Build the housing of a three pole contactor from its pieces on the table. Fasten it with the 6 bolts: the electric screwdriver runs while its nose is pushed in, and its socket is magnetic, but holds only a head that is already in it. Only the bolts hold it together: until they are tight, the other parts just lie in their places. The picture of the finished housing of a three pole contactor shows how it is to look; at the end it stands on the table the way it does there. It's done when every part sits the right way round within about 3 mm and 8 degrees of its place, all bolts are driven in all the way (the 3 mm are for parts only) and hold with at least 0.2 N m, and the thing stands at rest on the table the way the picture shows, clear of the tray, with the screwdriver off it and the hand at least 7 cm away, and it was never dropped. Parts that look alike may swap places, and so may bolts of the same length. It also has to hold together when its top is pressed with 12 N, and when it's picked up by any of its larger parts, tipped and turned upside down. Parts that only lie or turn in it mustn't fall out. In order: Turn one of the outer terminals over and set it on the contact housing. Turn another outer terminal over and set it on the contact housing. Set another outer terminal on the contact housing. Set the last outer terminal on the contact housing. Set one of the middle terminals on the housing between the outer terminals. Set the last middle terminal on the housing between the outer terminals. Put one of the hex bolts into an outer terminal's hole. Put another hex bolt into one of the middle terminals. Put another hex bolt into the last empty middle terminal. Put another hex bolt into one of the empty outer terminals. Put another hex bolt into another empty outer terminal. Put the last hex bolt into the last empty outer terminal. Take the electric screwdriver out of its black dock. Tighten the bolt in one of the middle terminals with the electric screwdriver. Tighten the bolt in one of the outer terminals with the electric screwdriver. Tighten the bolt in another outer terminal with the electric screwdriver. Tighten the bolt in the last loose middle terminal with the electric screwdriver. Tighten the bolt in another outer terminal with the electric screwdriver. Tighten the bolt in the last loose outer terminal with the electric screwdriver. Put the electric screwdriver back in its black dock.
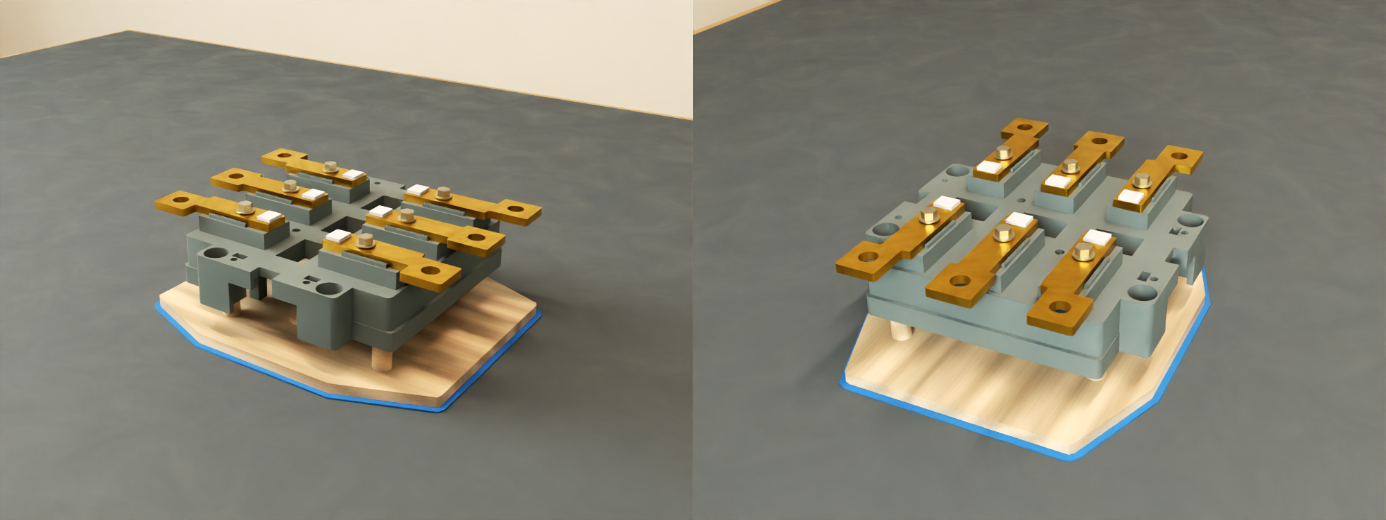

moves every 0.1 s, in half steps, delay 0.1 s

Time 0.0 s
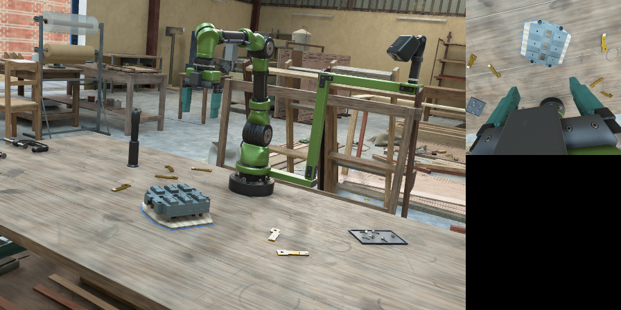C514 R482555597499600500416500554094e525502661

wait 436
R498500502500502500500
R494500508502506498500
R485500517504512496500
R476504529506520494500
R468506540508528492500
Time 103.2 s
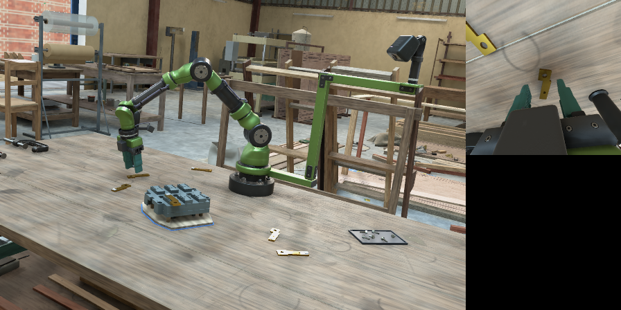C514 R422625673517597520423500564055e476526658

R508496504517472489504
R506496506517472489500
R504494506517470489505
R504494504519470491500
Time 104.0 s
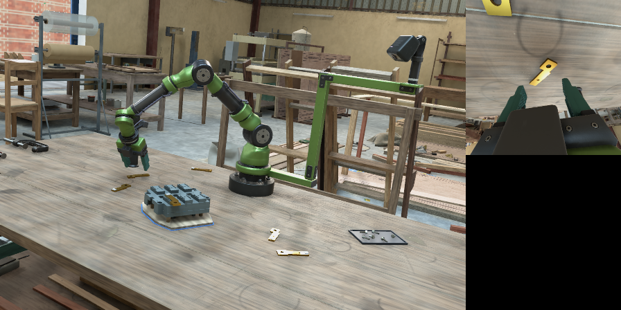C514 R424623675514585550403501526068e478527649

R502494504520472497505
R500494504520470497500
R502494504520470499504
R502496502518470501500
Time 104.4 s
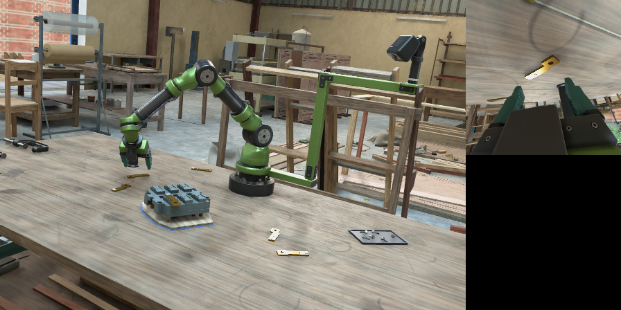C514 R424622676503576565400501503077e481527643

R500496502518470501504
R500496502520472501500
R500498502520472503505
R500500502520470505500
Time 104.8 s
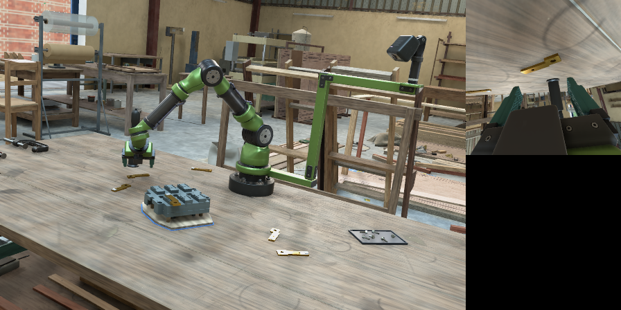C514 R424621677487566574402502481085e485527637

R500502500520470505503
R498504500518474505500
R498510500514478505500
R500516500508486504500
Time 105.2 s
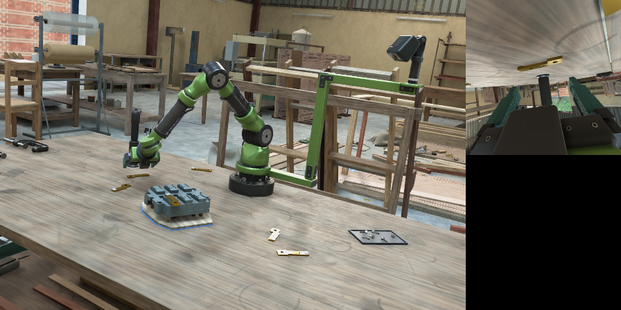C514 R424621677466553578409503458093e490529629

R500518500504494502500
hold
hold
R500500500
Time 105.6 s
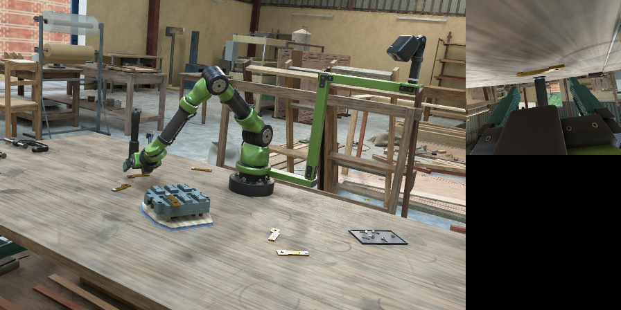C514 R424624677462550577411503454093e490531627

hold
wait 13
R500506502
R502514504
R502518504
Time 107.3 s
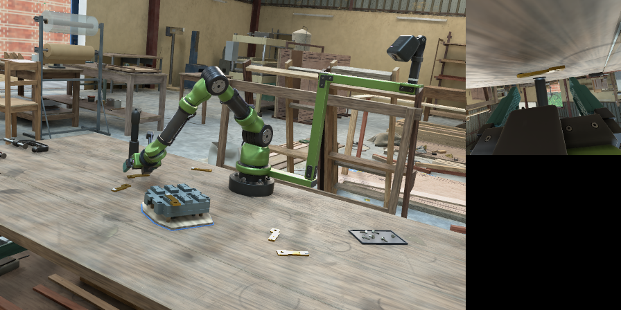C514 R424625677462550577411503454093e490532626

R502518502
R500516500
R500514500
R500510498
